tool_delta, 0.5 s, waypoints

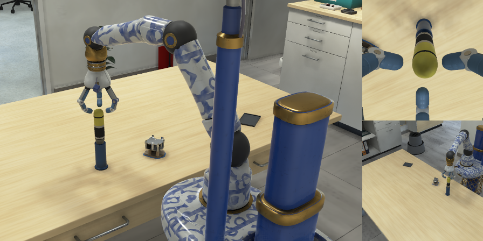R -259 658 1435, 0 100 1, -92 0 38, 51, tips 0 -34 135, 29 17 135, -29 17 135. Base. Camera 884, 1 43 90, 100 -3 0

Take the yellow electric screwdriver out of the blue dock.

R500501587500500500501t500500500i500500500m500500500 B500500500
